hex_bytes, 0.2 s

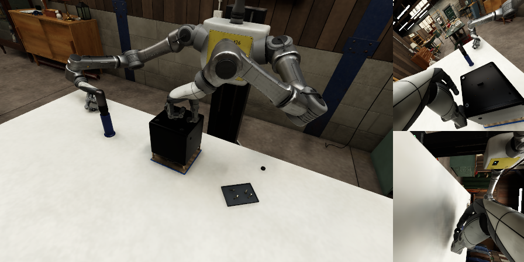R -489 583 871, 11 60 -79, 99 -8 7, 3, tips 17 37 122, 19 65 123, 7 48 70, -11 45 63. L -20 367 519, 0 100 0, 98 0 -19, 15, tips 16 -29 122, 18 -73 124, 7 -47 80, -11 -43 71. Base. Camera 599, 4 62 79, 100 -7 0

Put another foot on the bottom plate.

8377FA8218117D77C3FFF800800800800800800800800800800800800800800800800800800DB1800800800800800800800800800800800800800800800
